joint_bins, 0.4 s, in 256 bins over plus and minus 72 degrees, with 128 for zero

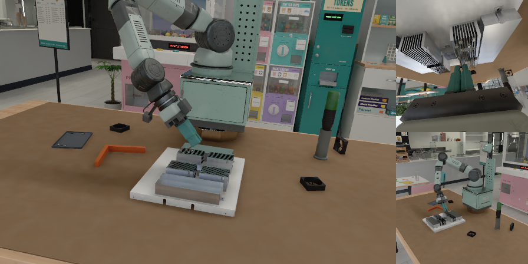R joints 54 62 43 122 -1 23 -112, 370 -6 104, 1 65 -76, -100 1 0, 6. Camera 1210 152 428, -93 -17 -33, -20 98 7

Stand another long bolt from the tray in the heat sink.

128 129 127 127 127 127 128 9
